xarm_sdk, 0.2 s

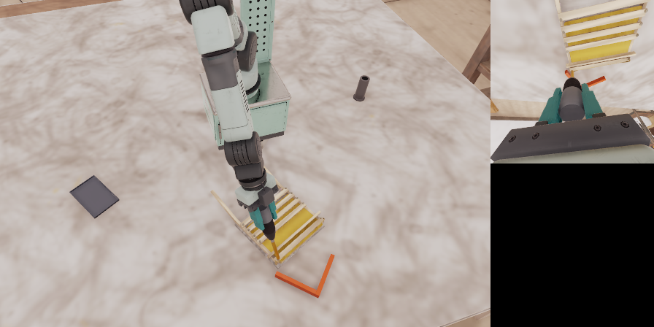R 468 -88 187, 34 16 -93, -42 91 0, 36. Camera 901 -280 1010, -59 19 -78, 30 95 0
arm.set_servo_cartesian([468.0, -88.4, 186.8, 179.8, 22.1, -155.3])
arm.set_gripper_position(325)

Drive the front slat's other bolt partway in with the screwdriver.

arm.set_servo_cartesian([468.1, -87.7, 200.2, 179.8, 19.4, -155.3])
arm.set_gripper_position(2)
